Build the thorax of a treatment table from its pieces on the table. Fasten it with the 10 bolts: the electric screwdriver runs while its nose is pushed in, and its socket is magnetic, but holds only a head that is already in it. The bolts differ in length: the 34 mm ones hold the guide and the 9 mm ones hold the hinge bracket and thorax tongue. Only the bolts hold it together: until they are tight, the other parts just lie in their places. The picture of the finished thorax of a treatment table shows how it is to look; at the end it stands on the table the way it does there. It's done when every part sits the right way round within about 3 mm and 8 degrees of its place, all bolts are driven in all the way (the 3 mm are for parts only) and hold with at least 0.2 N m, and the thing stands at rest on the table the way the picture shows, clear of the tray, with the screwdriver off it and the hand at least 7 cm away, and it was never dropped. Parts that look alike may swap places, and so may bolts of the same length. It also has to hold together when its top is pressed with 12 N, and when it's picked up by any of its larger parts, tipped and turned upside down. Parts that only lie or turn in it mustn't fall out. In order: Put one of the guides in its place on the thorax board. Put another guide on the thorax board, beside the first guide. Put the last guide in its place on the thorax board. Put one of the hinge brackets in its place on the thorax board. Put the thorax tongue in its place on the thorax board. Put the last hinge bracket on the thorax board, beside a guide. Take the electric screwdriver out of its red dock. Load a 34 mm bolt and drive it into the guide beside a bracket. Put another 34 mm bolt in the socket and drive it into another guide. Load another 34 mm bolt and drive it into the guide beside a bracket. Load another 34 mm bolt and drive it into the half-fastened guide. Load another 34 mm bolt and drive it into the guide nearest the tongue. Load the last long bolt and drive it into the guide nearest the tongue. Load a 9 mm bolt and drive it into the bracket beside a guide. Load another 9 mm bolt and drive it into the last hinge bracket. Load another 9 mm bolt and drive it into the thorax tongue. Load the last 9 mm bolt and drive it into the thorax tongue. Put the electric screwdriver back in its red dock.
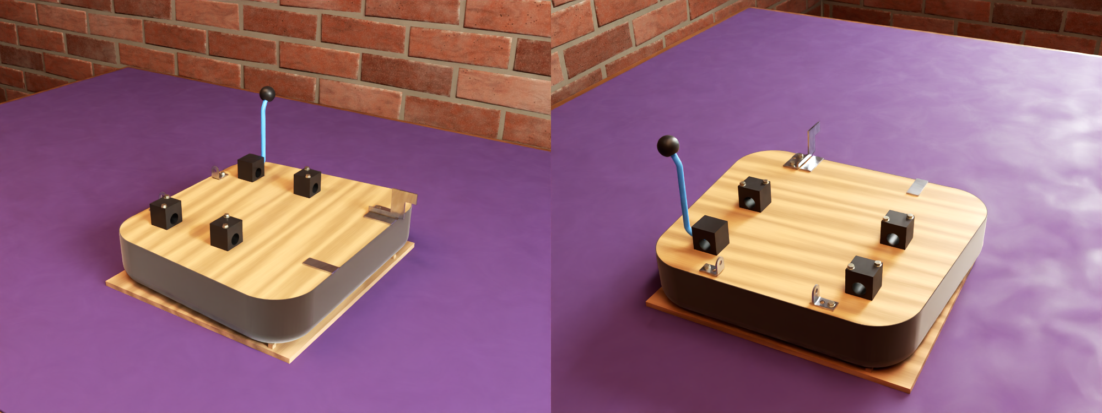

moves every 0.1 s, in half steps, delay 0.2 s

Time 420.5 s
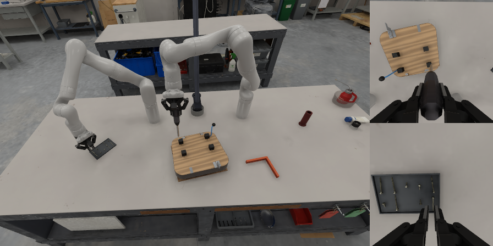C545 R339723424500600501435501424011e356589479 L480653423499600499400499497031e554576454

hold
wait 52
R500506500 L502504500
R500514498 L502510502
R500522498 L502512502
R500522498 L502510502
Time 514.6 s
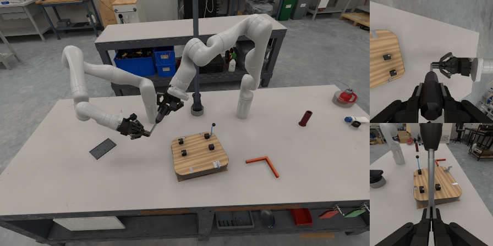C545 R440678412583556502502500400002e348598476 L466640412449586498414449498031e573568458

hold
hold
R496500500
R486498499
R472496497502500500500
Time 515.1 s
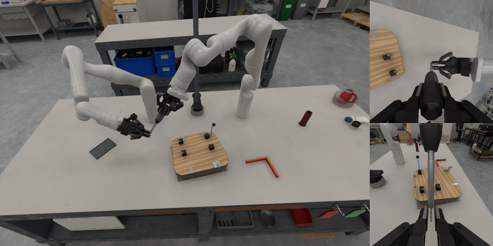C545 R441678412583556502502500400012e348598475 L466640412448586498414448498031e573568458

R452496499508506503500
R438498502518512506500 L502500502
R441508504531522511500 L511502507501500492500
R457520510541530514500 L523508516500500482500
R466526515545534516500 L533516531501500470500
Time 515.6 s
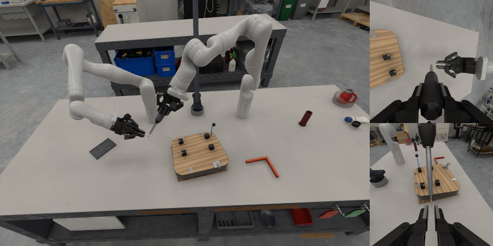C545 R431678412582558502498506400012e349596479 L466640413448586498414448498031e573568458

R464526515545536516503 L546526545500500458500
R463524512541536516500 L555528552501500450500
R463524510539536516500 L561526552501500448500
R463524510539538516496 L552528541500500456500
R463524510538540518500 L535532528501500468500
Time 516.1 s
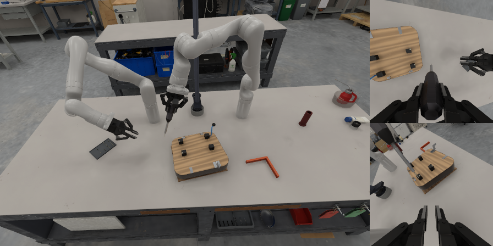C545 R420684415574567502466540415015e358586479 L476645421476597498403476497031e564569461

R463522510538542518500 L519532514502500482500
R463522508538542518500 L508526505
R461524508537544516500 L500512500
R463524510535544515500
R465522513532546517500 L500498500
